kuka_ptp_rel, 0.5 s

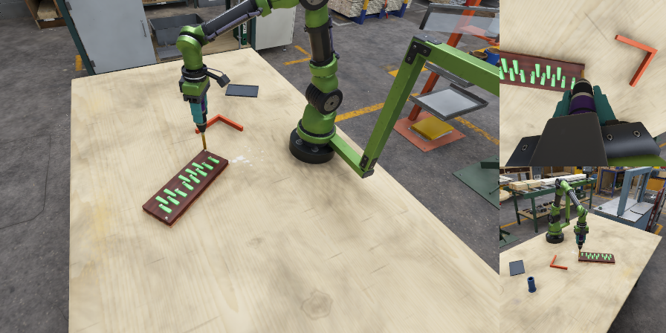R joints 0 13 -19 104 -16 74 -6, 369 -113 939, 1 -1 -100, -58 -82 0, 37. Camera 520 583 1430, -29 -63 -72, -91 41 1

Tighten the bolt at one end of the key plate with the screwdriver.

PTP_REL {A1 0.09, A2 0.35, A3 0.02, A4 0.46, A5 0.49, A6 -0.97, A7 0.17}
GRIP(28.8)
